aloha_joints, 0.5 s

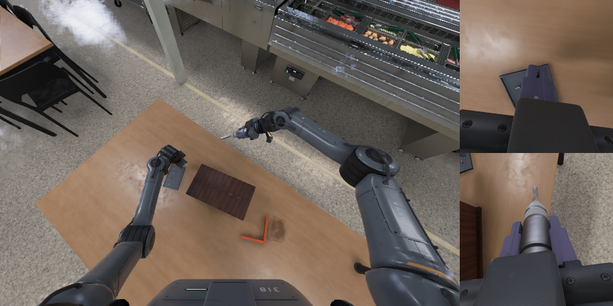R joints 66 25 -89 62 -41 12 53, 619 -55 226, 17 62 -77, 95 -32 -4, 34. L joints 11 11 -3 73 -31 -73 -9, 510 287 72, 15 4 -99, -65 -74 -13, 2. Torso joints 592. Base. Head 0 68. Camera 217 0 940, 38 0 -93, 0 -100 0
[0.195, 0.192, -0.052, 1.271, -0.544, -1.270, -0.160, 0.02, 1.160, 0.443, -1.559, 1.080, -0.720, 0.214, 0.930, 0.36, 0.592, 0.000, 0.000, 0.000, 0.001, 1.186]

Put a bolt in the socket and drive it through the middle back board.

[0.220, 0.137, -0.052, 1.262, -0.356, -1.312, 0.018, 0.00, 0.898, 0.536, -1.506, 1.177, -0.367, 0.373, 0.774, 0.00, 0.589, 0.000, 0.000, 0.000, 0.001, 1.186]
